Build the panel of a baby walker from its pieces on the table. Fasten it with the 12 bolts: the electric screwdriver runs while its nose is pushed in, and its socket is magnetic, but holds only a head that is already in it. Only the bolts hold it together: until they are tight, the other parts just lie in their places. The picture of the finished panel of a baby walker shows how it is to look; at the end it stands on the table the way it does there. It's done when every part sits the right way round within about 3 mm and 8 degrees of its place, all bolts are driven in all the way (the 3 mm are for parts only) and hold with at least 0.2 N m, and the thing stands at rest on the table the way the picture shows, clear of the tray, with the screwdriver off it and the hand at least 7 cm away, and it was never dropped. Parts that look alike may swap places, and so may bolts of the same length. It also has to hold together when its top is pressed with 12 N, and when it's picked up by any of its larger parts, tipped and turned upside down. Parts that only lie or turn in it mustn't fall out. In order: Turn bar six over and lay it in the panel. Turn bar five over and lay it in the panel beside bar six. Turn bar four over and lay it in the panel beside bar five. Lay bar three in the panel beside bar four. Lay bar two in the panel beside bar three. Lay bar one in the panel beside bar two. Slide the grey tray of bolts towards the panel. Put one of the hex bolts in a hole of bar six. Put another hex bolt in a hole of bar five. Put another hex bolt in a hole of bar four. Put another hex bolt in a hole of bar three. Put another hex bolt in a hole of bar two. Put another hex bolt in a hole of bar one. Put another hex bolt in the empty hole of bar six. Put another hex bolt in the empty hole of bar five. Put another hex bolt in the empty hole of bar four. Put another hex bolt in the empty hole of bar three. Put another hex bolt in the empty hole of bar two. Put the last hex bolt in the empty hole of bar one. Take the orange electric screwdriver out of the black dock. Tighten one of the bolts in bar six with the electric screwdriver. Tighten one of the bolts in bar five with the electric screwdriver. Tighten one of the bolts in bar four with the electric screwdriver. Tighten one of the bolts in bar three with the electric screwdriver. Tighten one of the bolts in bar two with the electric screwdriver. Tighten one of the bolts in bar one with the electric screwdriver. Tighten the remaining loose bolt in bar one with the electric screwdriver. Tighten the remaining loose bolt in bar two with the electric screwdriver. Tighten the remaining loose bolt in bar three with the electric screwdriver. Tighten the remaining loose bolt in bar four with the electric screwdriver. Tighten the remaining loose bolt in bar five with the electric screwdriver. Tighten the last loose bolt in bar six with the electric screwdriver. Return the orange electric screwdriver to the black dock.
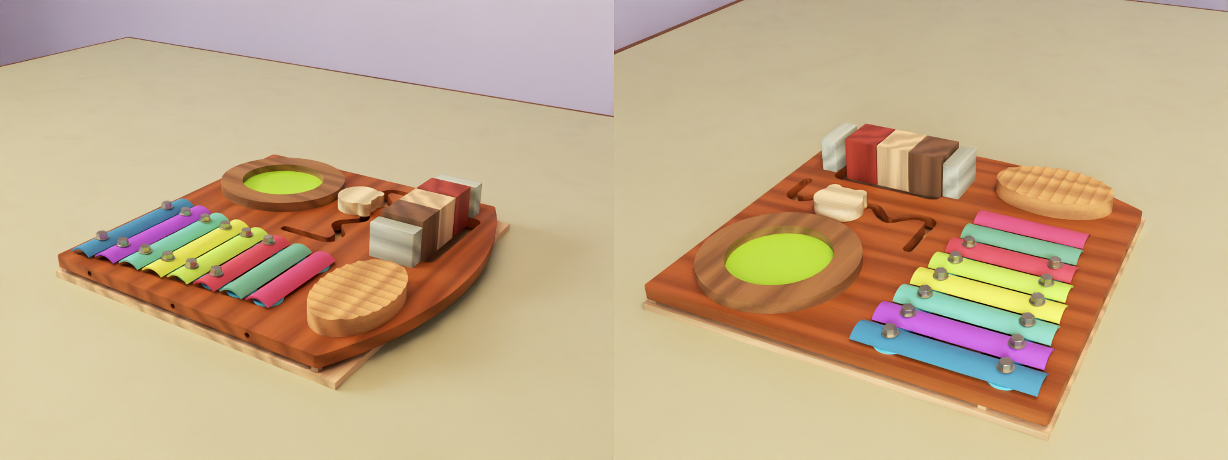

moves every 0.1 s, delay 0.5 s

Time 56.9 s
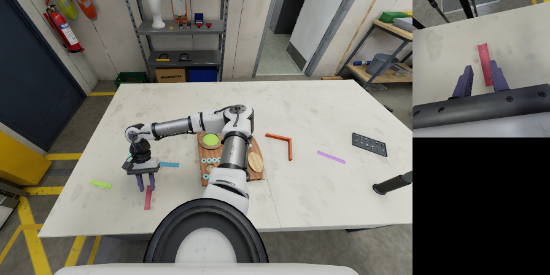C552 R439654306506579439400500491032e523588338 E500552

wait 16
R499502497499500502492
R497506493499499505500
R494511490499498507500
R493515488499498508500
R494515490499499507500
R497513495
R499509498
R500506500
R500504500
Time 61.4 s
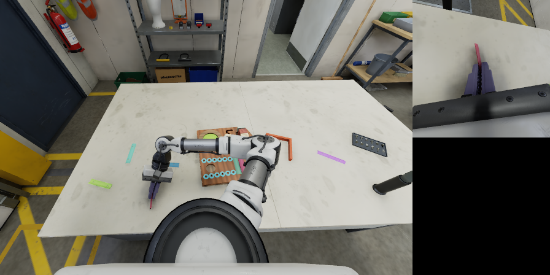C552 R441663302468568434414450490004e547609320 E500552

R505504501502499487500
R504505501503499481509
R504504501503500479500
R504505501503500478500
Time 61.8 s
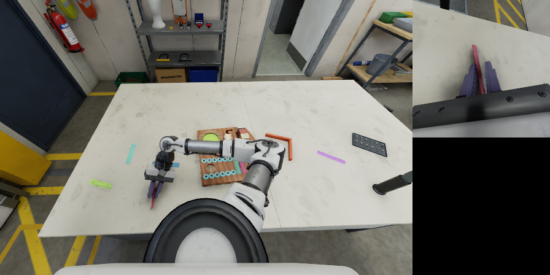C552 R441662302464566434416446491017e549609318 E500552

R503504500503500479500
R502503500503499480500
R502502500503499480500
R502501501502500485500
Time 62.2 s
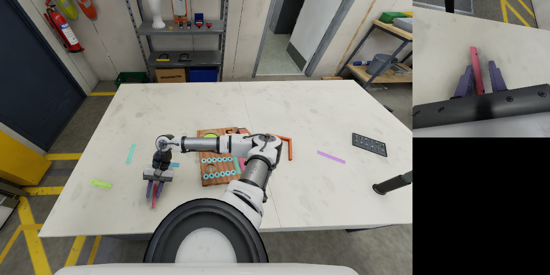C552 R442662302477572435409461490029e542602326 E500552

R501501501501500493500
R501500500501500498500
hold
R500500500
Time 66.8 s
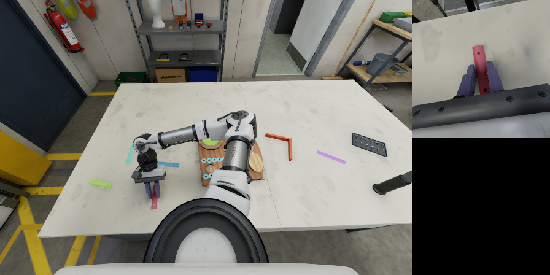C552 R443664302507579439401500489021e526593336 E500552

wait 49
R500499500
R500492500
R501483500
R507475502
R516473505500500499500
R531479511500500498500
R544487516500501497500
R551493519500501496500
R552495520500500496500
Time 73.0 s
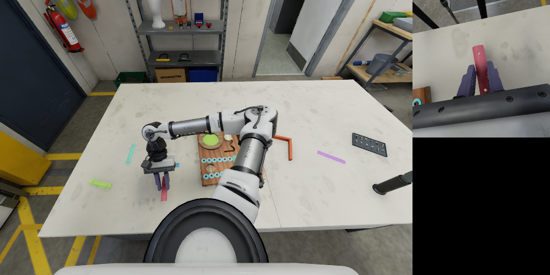C552 R463651309509579439401504490021e542582330 E500552

R553497521501500497500
R552497520500500496500
R551496521500500496500
R550495522501500496500
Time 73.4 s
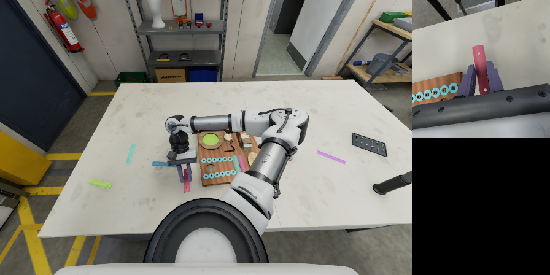C552 R483650316513578439401508490021e555577321 E500552

R550496521501500496500
R548500519500500496500e505482490
R539508516e500482496
R527513512501500498500
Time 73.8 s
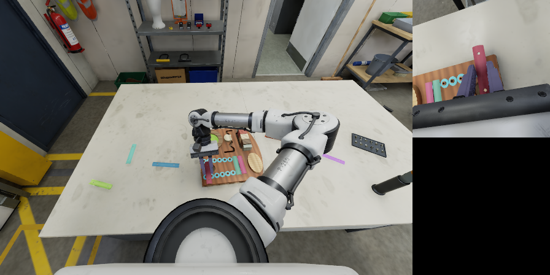C552 R505650324516578439401513491021e565572311 E500552

R514515506
R504515502
R500509501
hold
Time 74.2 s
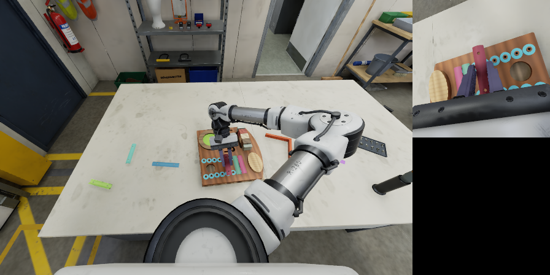C552 R524648332519577439402517492021e567564307 E500552

hold
hold
hold
hold
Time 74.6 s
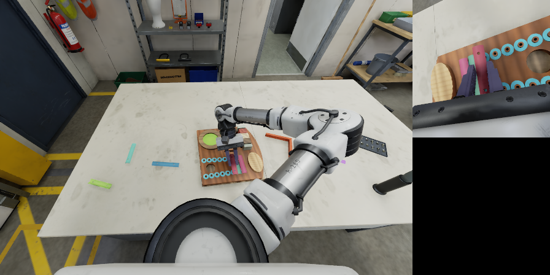C552 R528654334520578440402519492021e567566307 E500552

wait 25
R500501500
R498504501500499500500
R497508502499498501500
R497509502499498501500
R499507502500498500500
R500504501
R500502500
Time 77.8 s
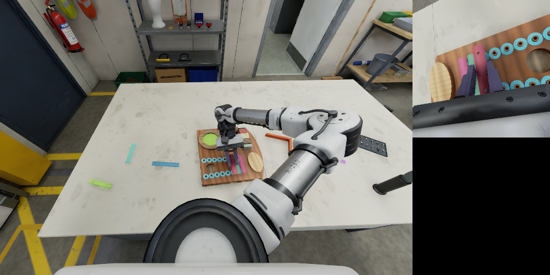C552 R527655334520578440402518491021e567567308 E500552

hold
hold
hold
hold
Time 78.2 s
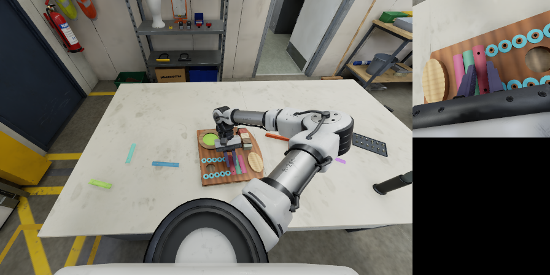C552 R527657335521578440402518488021e566569309 E500552

R500501500500500500515
R500501500500500500503
hold
hold
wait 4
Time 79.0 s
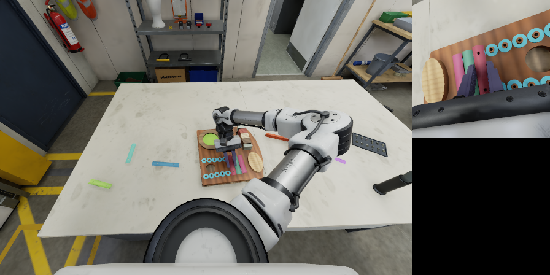C552 R527657335521577440402518488028e566569309 E500552

hold
hold
hold
hold
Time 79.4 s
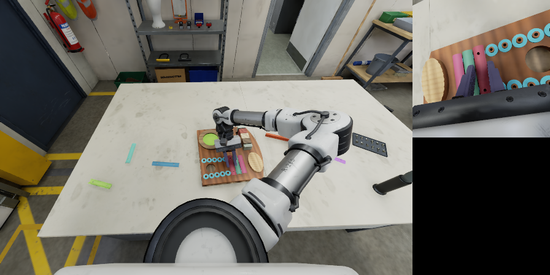C552 R527658335521578440402518488024e566569310 E500552

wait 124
R500500500
R499495500
R498488500
R498481500500501500500
R496478499500502500500
R483482497501507500500
R468489494502512500500
R457496493502516500500
R453500493503518500500
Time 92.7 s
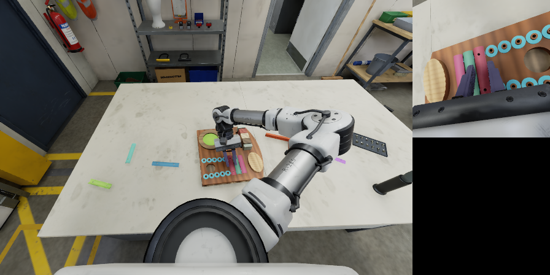C552 R526654335521577440402518489024e566567309 E500552

R451501494503519500500e493503509
R451501494503519500508
R451501493503519500500
R452501492503519500500
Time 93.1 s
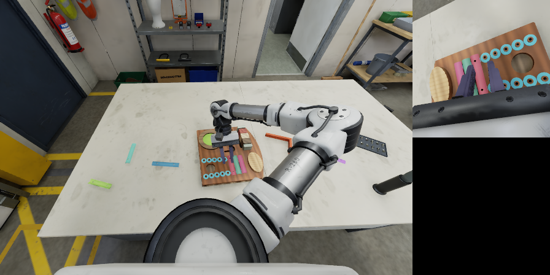C552 R517648333514579440402518501024e565565309 E500552

R452499492503519500500
R452498492503519500500e491499508
R452498492503519501500
R452497492503519501500
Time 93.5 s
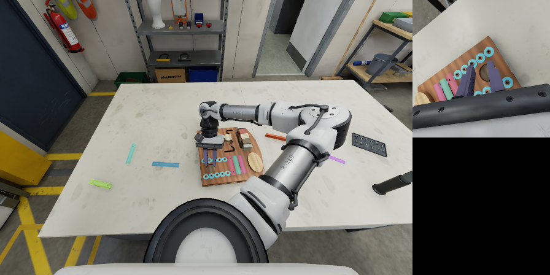C552 R494649330497582443407518531026e562567313 E500552

R452496493503518500500
R452498492503518500500
R452499492503519500500
R454500493503519500500e478488515
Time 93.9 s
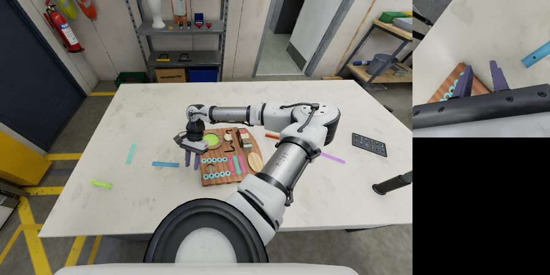C552 R477648327484584448417517553032e559566317 E500552

R453500494503519500500
R452501494504518500500
R451501494504518501500
R451501495503519501500
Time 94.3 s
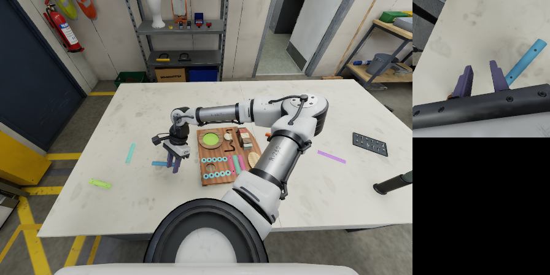C552 R456647324472586457434515574032e552564322 E500552

R451499495503519500500
R450498495504518500500e449483514
R451499495504518500500e456502514
R453500496503519500500e456507512
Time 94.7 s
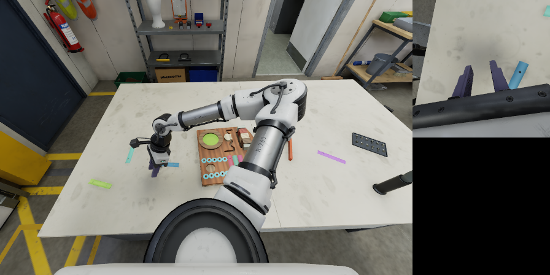C552 R436647321463588470456511589032e538558330 E500552

R455500496503520500500
R455500495503519500500
R454500495504519500500
R455502496503518500500
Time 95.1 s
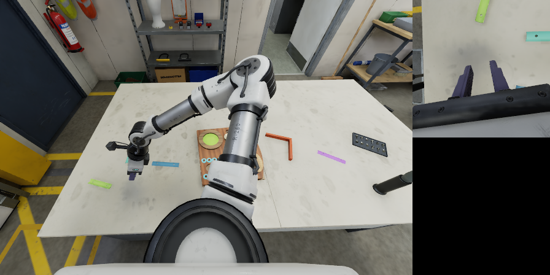C552 R416647319457589485481507598032e518552336 E500552

R461507497503515500500
R471513499502511500500
R483516501501506500500
R492515502
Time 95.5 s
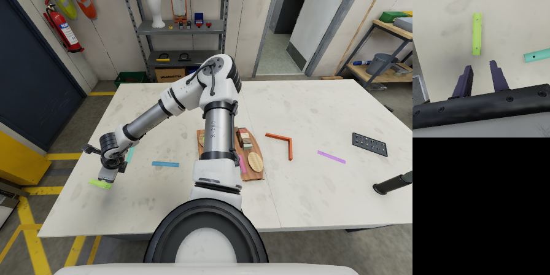C552 R396647317455589501508503600032e498554339 E500552

R497509501
hold
hold
hold
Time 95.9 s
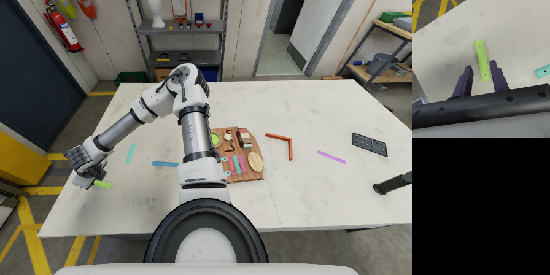C552 R381651316457589513527499596032e483561340 E500552

hold
hold
hold
hold
hold
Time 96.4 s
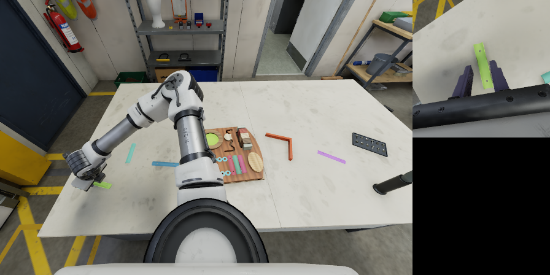C552 R380654316456589513527499596032e482563340 E500552

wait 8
R499503501502500500492
R497509504506499499500
R495515507509497498500
R496518506508497498500
R497516503505499498500e488506498
R499511502503500499500
R500506501
R501504501
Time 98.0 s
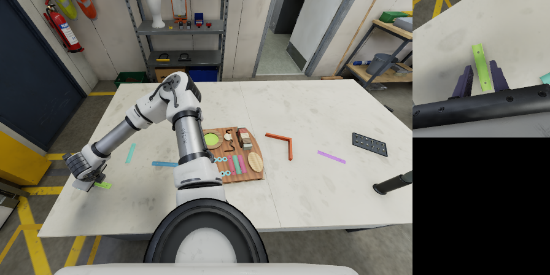C552 R379657318457589519526492596024e478564340 E500552

R501504500500500500490
R500503499502500499500
R499501497504500499486
R499501497506500499500
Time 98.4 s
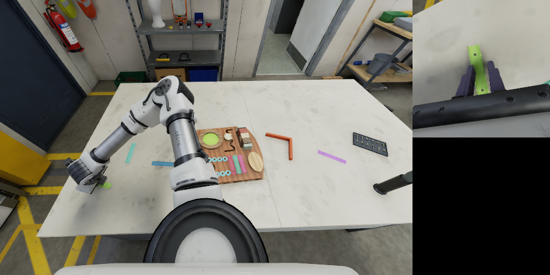C552 R378662319459588523524487596024e475566339 E500552

R499501496507500498500
R499502494508500498500
R498502494509500498495
R498502493510500497500
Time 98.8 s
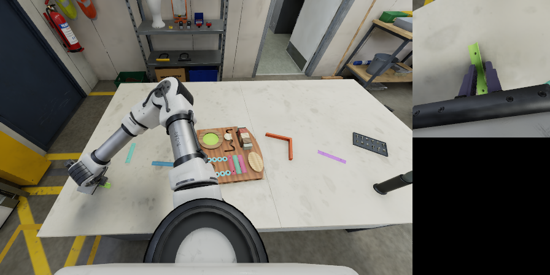C552 R378662318459588525524484596011e473567339 E500552

R498505493510500496500
R498506494509500497500e476500490
R498503495509500498500
R499501496509500497500
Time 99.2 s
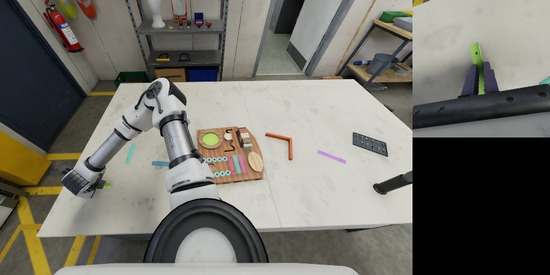C552 R378662317461585536524472593004e468566337 E500552

R499501497509500497505
R499501497508500498500
R499501497507500499509
R499500498
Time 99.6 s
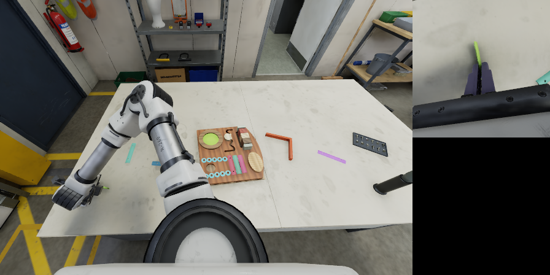C552 R377663314465580548523458588004e458566333 E500552

R498501495500499500510
R498501496
R498503494496499500508
R498502494489500502500
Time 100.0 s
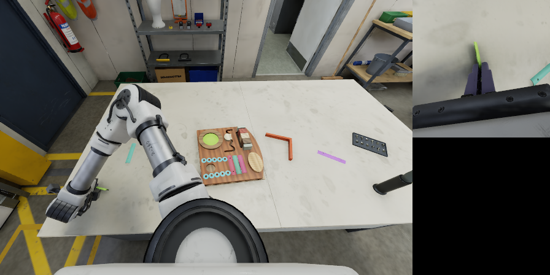C552 R377662314467575558522447582009e452567330 E500552

R498504494483500503509
R499504496481499504500
R499505496480499505500e531505514
R499505496480500505500
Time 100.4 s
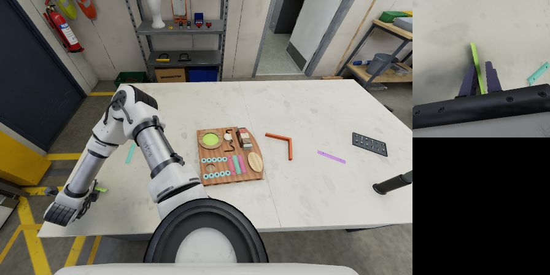C552 R377661313467575558521446582023e451566330 E500552

R500504497480500505500
R500504496480500505500
R500502498483500505500e524507508
R499501499490500503500
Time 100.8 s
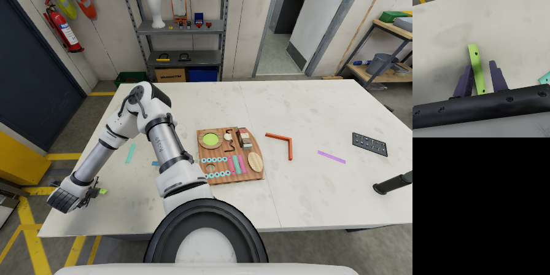C552 R377662312463584538523469592031e462567335 E500552

hold
hold
R500499500
hold
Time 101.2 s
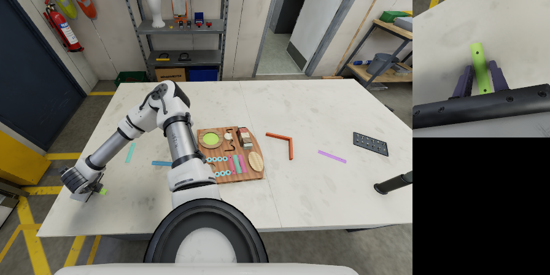C552 R377663311457589515525496597032e474570339 E500552

hold
hold
hold
hold
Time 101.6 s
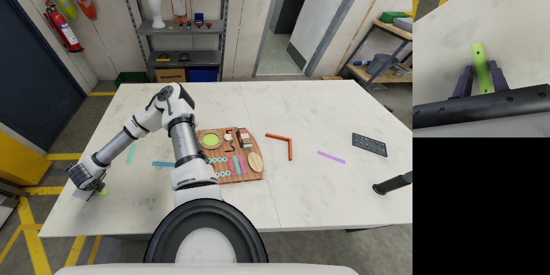C552 R376664311456589512525499597032e475571339 E500552

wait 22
R500501501
hold
R501502500
R501501499500500500484
hold
hold
hold
R500501501
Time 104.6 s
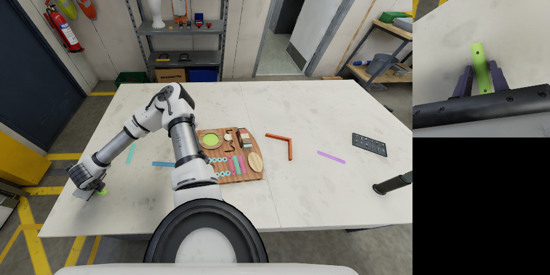C552 R377664311456589512525499597032e475571339 E500552

hold
hold
R500501501500500500494
hold
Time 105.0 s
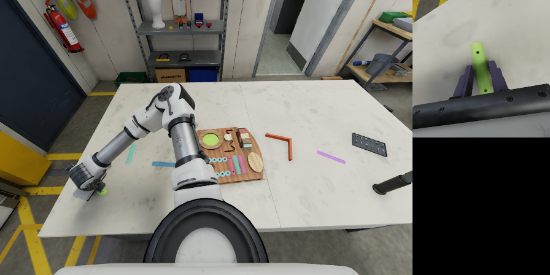C552 R377664311456589512525499597022e475572340 E500552

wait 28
R500499501
R500493501
R501484500500499500500
R507475501500497500500
R516473503499494499500
R529479505499488499500
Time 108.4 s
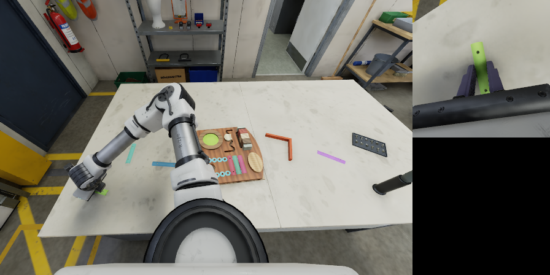C552 R377664311456589512525499597022e475571340 E500552

R539488507498484499500e542475501
R545495507498481499500
R548497506498481499500
R550498507498481499500
